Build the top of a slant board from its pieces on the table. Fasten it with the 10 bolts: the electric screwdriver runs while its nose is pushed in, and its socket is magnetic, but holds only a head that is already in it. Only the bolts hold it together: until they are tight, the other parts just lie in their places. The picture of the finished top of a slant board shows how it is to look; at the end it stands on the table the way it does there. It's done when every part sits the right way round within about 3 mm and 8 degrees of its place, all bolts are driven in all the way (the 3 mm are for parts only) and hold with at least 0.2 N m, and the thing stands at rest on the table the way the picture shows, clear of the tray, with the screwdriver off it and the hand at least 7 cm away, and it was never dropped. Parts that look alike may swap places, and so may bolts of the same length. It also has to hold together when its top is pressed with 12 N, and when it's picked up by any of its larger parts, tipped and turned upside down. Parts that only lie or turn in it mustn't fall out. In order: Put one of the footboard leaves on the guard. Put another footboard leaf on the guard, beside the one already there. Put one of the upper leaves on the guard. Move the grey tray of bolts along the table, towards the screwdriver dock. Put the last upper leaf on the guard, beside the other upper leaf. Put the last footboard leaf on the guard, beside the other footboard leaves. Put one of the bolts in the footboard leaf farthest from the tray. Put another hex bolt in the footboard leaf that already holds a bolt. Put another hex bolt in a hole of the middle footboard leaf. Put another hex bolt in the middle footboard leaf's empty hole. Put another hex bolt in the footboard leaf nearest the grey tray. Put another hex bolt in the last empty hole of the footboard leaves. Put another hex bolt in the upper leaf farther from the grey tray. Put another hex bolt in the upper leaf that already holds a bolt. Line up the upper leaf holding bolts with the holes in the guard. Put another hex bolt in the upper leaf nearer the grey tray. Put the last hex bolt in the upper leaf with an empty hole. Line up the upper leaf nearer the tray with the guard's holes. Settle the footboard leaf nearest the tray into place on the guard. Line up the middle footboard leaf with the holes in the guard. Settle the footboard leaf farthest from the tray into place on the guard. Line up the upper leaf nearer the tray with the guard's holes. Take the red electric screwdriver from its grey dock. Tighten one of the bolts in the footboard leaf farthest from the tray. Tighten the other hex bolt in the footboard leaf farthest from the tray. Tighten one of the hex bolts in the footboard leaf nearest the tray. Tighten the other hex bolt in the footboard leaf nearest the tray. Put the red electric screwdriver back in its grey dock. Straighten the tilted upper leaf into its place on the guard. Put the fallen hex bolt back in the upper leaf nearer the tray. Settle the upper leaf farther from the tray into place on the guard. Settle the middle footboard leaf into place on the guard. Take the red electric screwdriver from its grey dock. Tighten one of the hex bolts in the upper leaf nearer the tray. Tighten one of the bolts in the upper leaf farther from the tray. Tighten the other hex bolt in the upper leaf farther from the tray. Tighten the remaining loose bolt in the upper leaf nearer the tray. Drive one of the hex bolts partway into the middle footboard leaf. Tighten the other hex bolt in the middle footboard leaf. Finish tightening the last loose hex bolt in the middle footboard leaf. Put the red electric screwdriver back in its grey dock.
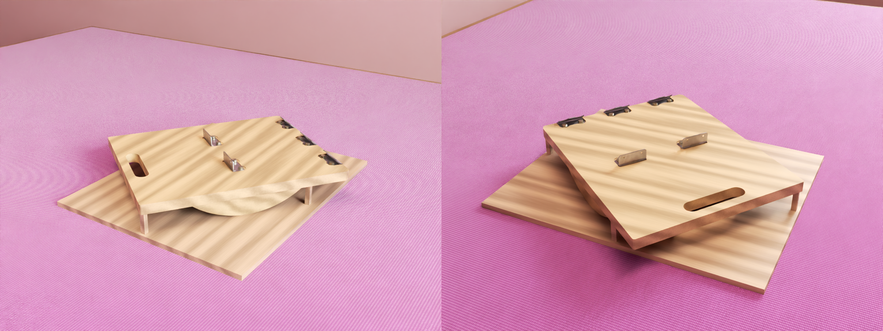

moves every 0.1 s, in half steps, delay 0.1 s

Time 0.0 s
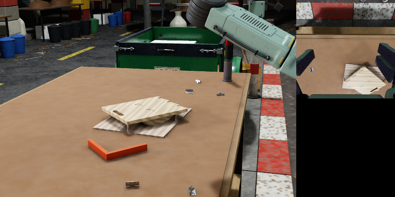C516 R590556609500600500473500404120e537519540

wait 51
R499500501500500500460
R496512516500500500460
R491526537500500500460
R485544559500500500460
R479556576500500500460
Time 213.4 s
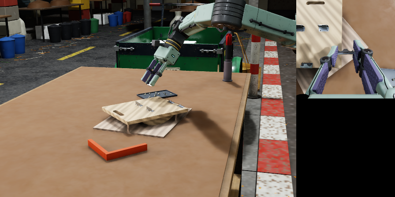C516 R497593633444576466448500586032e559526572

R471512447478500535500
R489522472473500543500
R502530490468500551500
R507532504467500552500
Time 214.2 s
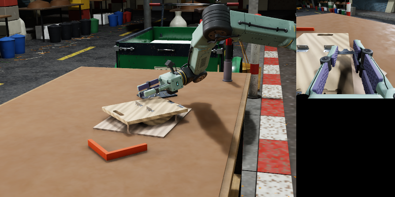C516 R493602625415515449448500586032e553535585

hold
hold
hold
hold
hold
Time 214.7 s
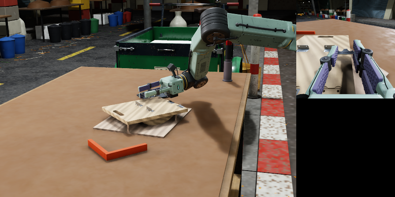C516 R493603625415510449448500586032e551537588

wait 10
R501510499
R501520499
R501522499
R500516500
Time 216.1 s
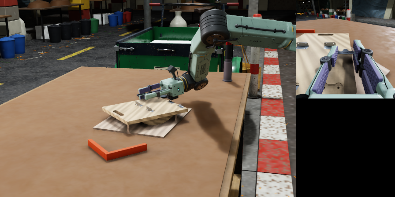C516 R494606625415510449448500586032e551539589

R500508500
hold
hold
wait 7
R500502500500500500515
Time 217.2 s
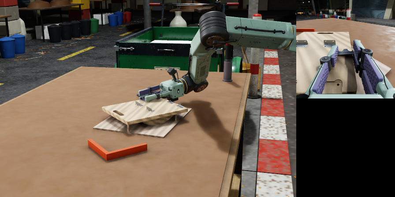C516 R494607625415510449448500586032e551540589

R500502500500500500511
hold
hold
hold
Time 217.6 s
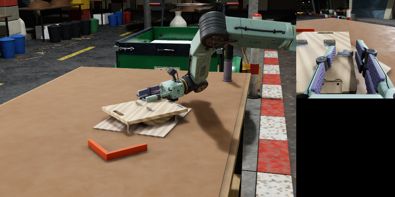C516 R494607625415510449448500586043e551541589

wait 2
R500490500
R500478500501500499500
R499476499509500489500
R497478497517500475500
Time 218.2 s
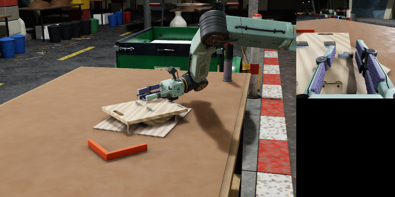C516 R494605625415511449448500586043e551539588

R496482496526498455500
R494482497536498440500
R496484499542500431500
R497484497545500428500
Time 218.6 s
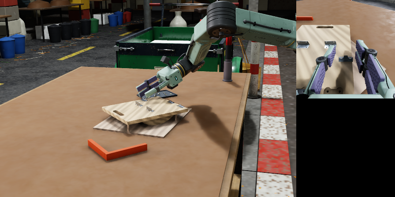C516 R493601624424543452447501585043e556530576

R493490496545500428500
R489496494546500430500
R487502493546500430500
R489504491543502433500
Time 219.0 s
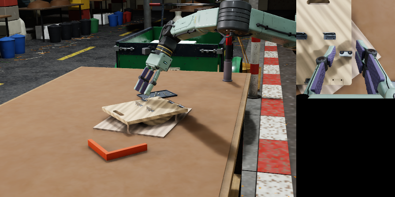C516 R492599623458587473447501585043e562530563

R492506494536502445500
R496506499525500462500
R499504501513500479500
hold
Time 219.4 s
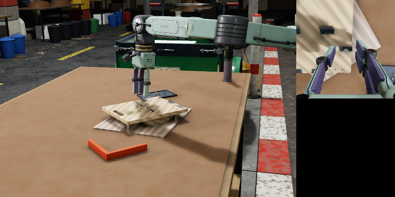C516 R490600622497600498448500585043e559539563

R499500499
hold
R500500500
hold
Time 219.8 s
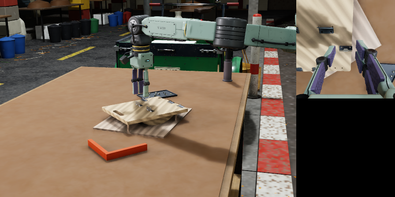C516 R490600622500600500448500585043e559540564

hold
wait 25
R500502500500500500504
R500510500
R500522500
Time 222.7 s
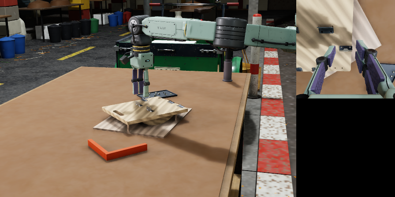C516 R490600622500600500448500585043e559540564

R500524500
R501522501500500500504
R501512501500500500504
hold
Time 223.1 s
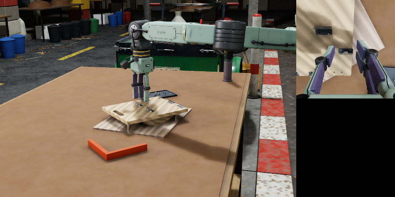C516 R490605622500600500448500585047e559542563

R500500500500500500497
R500500500500500500479
hold
hold
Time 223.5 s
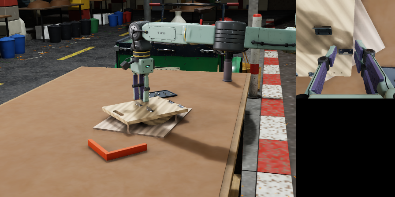C516 R490605622500600500448500585034e559543563

hold
hold
R500498500500500500492
hold
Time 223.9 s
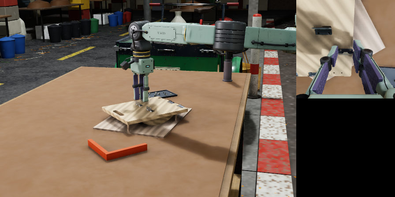C516 R490605622500600500448500585032e559543563

hold
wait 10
R501492499
R504474499
R521464505499500499500
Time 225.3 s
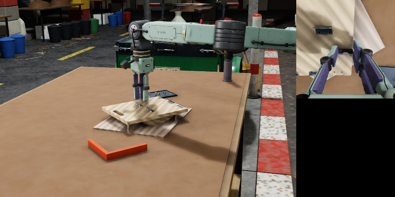C516 R490604622500600500448500585031e559542563

R549468513494500497500
R570482521493500496500e513486485
R576496521493500496500
R562512515494500494500
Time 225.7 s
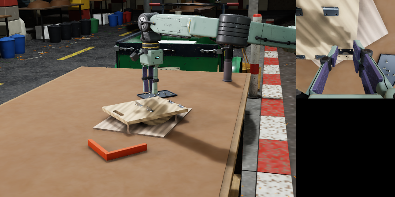C516 R501598625501600497448503585031e561538561

R535522508
R514526503
hold
hold
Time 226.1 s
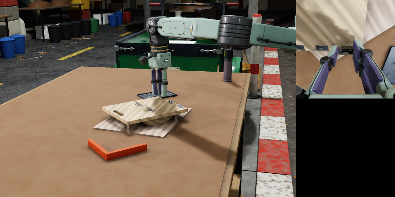C516 R508602627503600494448506585031e562538559

hold
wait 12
R500502500
R500510500
R499516501
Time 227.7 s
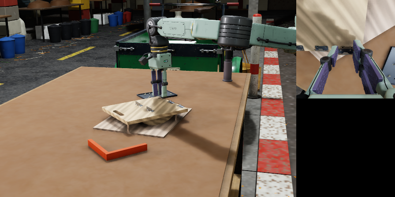C516 R508603627503600495448506585031e562539559

R500516503
R501510501
R500504500
R497504500
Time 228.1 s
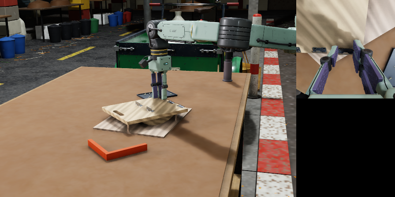C516 R508605627503600495448506585031e561540559

R494504500
hold
R496504501500498500500
R496504501
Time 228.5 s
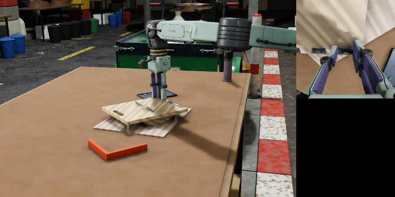C516 R507605627503600495448506585031e561540560

R497504500501500501500
hold
R497504500503500503500
R499504499
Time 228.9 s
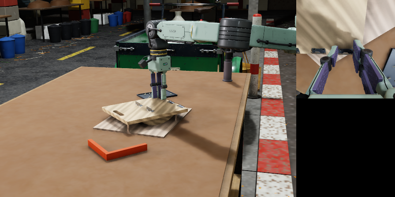C516 R507605627503600496448505585031e561540559

R499504499503498503500
hold
R497504500503500503500
R499504501
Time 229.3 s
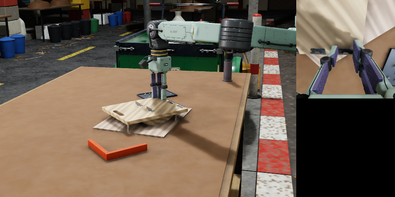C516 R507605627501600498448503585031e562541558

R499504501504500501500
hold
R499506501501500501500
hold
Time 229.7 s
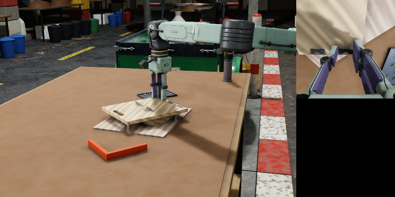C516 R507605627500600500448501585031e563541556

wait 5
R499504501
hold
hold
hold
R500502500
R500502500500500500514
R499502499500500500510
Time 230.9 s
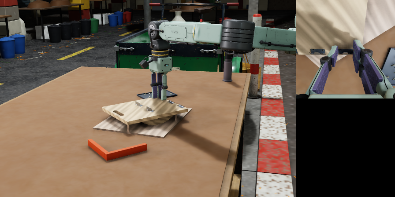C516 R507605627500600500448500585032e563541556

hold
R500502500
R500500500
R499498499
R499492499
R500484500
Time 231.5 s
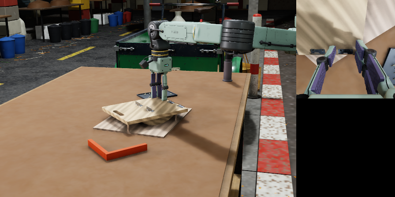C516 R507605627500600500448500585042e563541556

R499480501500500500506
R497478500
R499482499
R500488500500500500497
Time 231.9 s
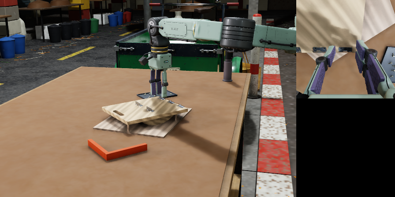C516 R507602627500600500448500585048e563539556

hold
hold
hold
hold
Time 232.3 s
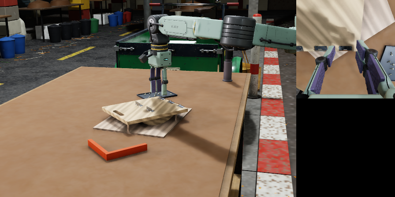C516 R507600627500600500448500585044e563539556

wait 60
R501506499500500500503
R503516500
R504522501500500500496
R503522500
